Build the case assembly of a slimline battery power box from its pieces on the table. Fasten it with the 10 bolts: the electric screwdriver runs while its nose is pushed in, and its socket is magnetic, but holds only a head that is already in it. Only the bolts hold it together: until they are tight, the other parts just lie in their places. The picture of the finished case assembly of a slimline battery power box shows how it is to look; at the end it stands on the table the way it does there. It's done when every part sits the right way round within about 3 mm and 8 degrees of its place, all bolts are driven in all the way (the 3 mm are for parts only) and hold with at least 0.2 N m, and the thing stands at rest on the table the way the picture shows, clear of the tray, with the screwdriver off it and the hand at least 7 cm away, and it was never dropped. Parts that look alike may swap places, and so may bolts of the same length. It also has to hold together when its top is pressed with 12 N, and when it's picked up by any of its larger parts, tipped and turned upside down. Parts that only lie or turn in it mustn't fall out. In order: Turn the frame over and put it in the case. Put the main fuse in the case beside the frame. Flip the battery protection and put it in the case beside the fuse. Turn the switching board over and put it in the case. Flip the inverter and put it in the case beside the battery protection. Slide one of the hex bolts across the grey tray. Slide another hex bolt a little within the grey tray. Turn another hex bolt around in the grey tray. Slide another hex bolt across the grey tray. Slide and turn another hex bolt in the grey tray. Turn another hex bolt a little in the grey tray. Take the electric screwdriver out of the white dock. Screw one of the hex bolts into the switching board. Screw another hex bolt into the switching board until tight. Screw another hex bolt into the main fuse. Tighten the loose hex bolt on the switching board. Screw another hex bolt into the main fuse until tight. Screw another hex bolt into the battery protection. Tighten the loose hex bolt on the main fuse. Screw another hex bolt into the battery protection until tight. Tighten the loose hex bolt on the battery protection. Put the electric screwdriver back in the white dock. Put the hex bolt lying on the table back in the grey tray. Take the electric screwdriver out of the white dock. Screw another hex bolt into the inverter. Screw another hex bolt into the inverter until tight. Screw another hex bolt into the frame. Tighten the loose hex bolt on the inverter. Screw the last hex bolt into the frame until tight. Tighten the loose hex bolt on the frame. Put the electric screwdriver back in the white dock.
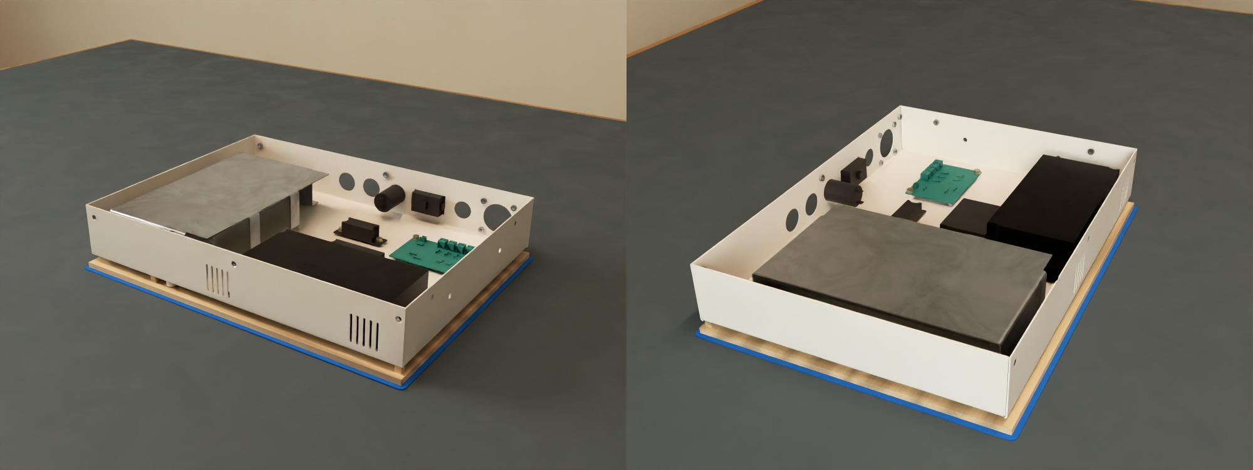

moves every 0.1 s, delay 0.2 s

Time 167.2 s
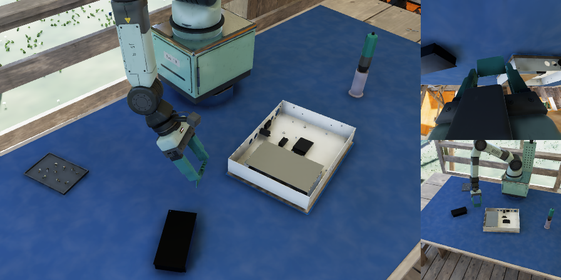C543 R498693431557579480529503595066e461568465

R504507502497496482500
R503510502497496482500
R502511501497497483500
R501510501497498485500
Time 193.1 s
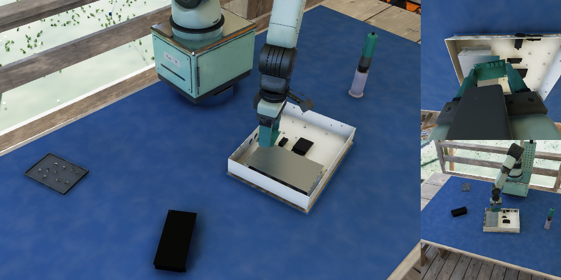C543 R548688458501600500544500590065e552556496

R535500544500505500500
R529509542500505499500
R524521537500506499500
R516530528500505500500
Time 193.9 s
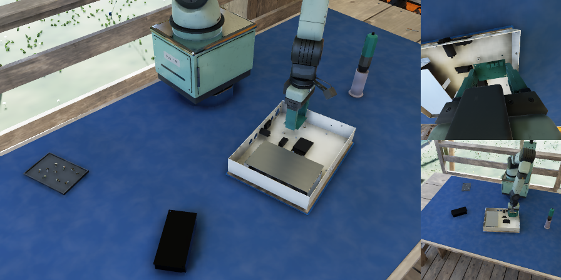C543 R568702485501600499556500583065e564564506

R500506499500500500500
hold
hold
hold
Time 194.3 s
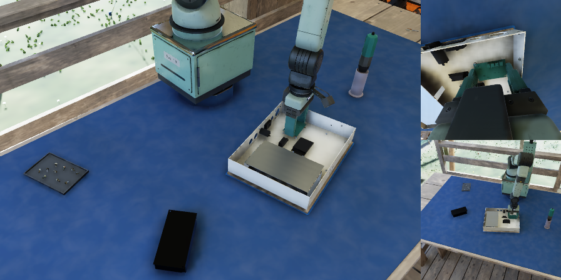C543 R568706485501600500557500582065e566568503

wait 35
R500501500
R501503500500500501500
R501504500
R500503499
hold
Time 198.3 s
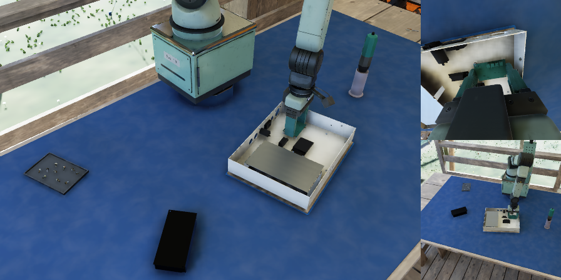C543 R568707485501600500557500582065e567569503

hold
hold
hold
hold
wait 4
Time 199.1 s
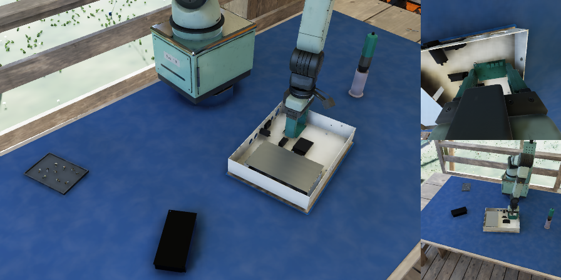C543 R568707484501600500557500582065e566569503

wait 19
R499501501
R498501501
hold
hold
hold
hold
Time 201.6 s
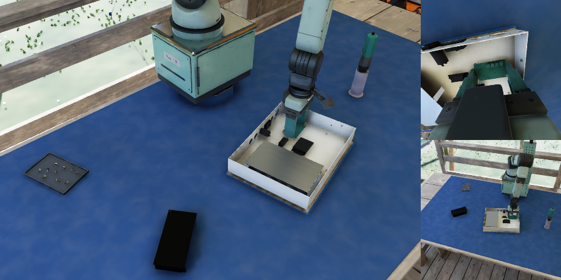C543 R567707485501600500557500582065e566569502

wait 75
R500501500500500500514
R500501500500500500510
hold
hold
R500497500
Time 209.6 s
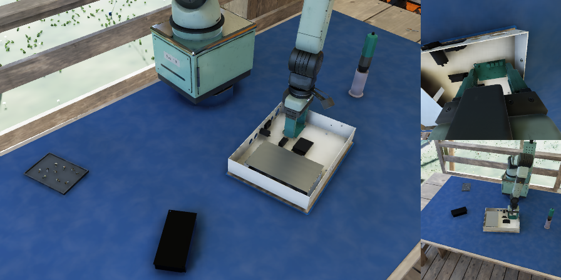C543 R567707484501600500557500582078e566569502

R500486500
R499475497500502500509
R497467487500507500500
R494466474500511501500
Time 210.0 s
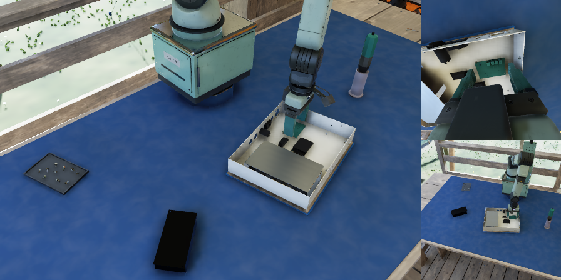C543 R567702484501600500558500582075e565564506

R492476459500513501500
R490490449500513500500
R486498445500513500500
R483500445500513500500
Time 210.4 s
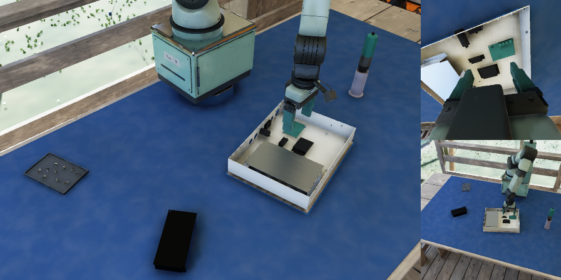C543 R564692469501600500571500570084e564562508

R480500447500513500500
R478501450500512500500
R474501450499512500500
R472500453499512500500
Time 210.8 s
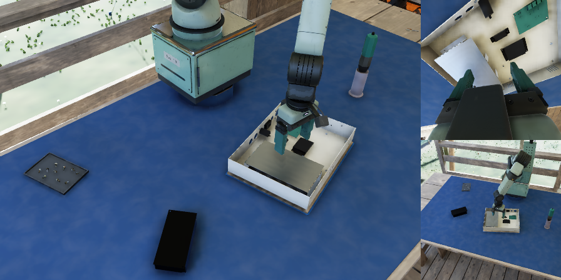C543 R556692446500600500583500556084e562569496

R469500455500512500500
R467500456500512500500
R465500459500512500500
R462500460500513500500
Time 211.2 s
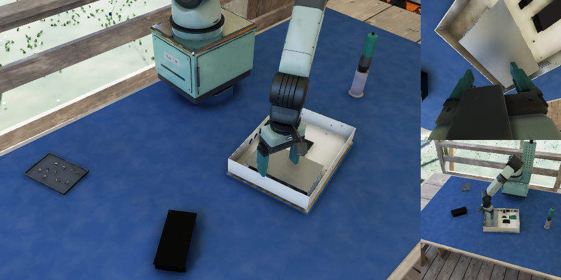C543 R543692426500600500592500540084e557575482

R459500461500513500500
R457499463499513500500
R454499467499512500500
R453500469500512500500
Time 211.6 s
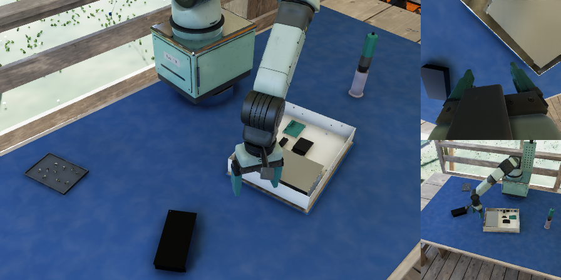C543 R526692410500600500598500522084e548582469

R452500469500512500500
R451500470500513500500
R453500474500512500500
R452501477500512500500
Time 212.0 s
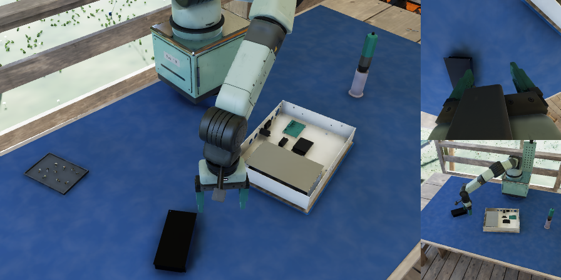C543 R506692397500600500600500504084e536589458

R457505481499511500500
R465509484499510500500
R477515490500507500500
R490518496500504500500
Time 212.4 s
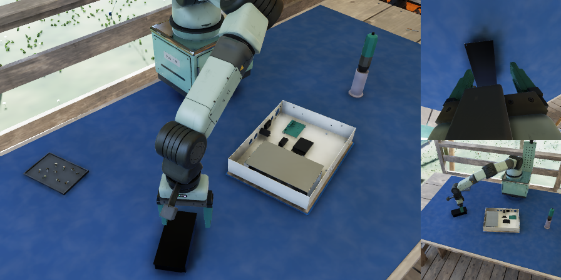C543 R487694388500600500599500487084e523596451

R498512499
R500504499
hold
R500500500
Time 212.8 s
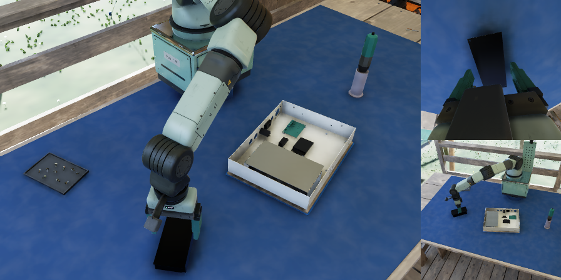C543 R485698387500600500599500484084e520600449

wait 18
R500502500
R500506500
R500510500
R499511499
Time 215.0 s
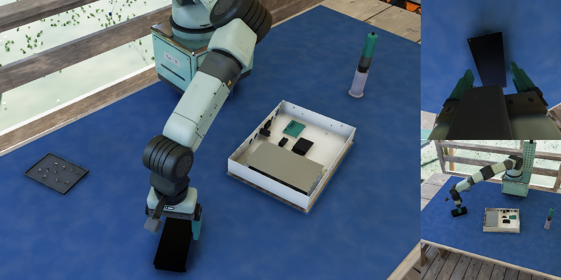C543 R485699387500600500599500484084e520601449

R500509499
R500507500
R500505500
R500502500
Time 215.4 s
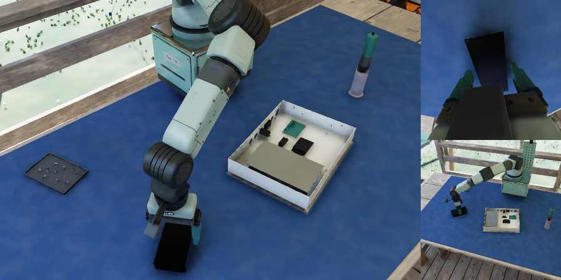C543 R485703387500600500599500484084e519604448

hold
R500500500500500500460
R500500500500500500460
R500500500500500500460
R500500500500500500460
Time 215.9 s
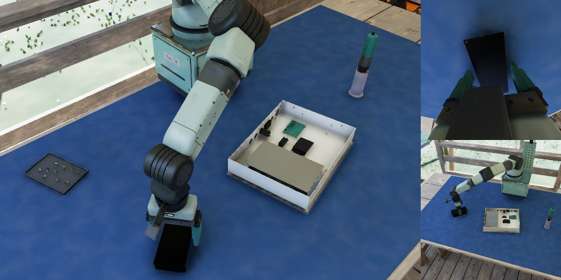C543 R484704387500600500599500484084e519604448

R500500500500500500460
R500500500500500500490
R500500500500500500490
R500498500500500500490
R500494500
R500488500
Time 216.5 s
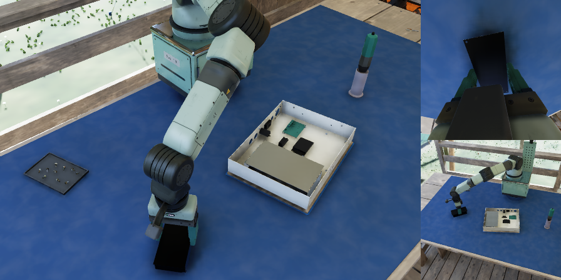C543 R485704387500600500599500484069e519604448

R500482499
R500484499
R500490499
hold
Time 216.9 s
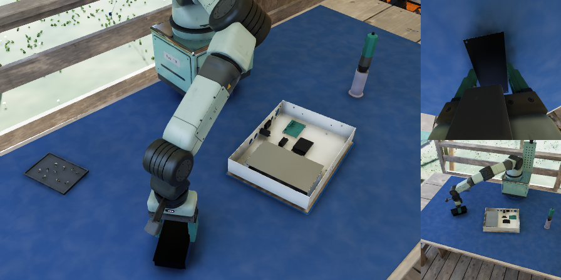C543 R485699387500600500599500484069e520601449

hold
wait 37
R501495500500500499500
R502490501499500495500
R504484501498500490500
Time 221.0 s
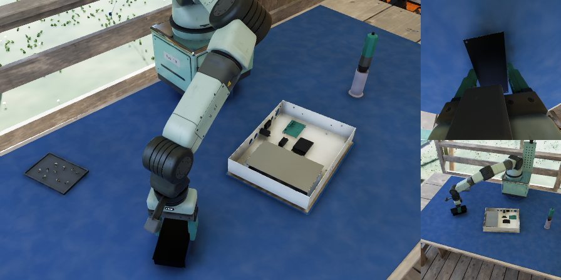C543 R485699387500600500599500484069e520601449

R508480502498500486500
R512479502497500483500
R516482503497500482500
R520487504497500481500
